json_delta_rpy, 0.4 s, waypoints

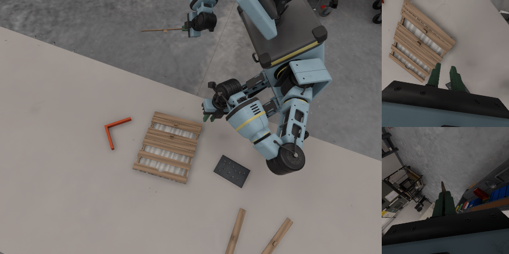R 436 -281 933, 37 -62 -69, 7 76 -65, 4. L 433 271 928, 24 1 -97, -97 4 -24, 24. Base. Camera 640 702 1811, -12 -41 -90, -98 20 5

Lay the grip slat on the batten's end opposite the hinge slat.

{"right": {"position": {"x": 0.1, "y": -0.6, "z": -0.2}, "grip": 0.00}, "left": {"position": {"x": -0.1, "y": -0.6, "z": -0.1}}, "base": {"forward": -3.6, "left": 19.3, "turn_left": -2.2}}
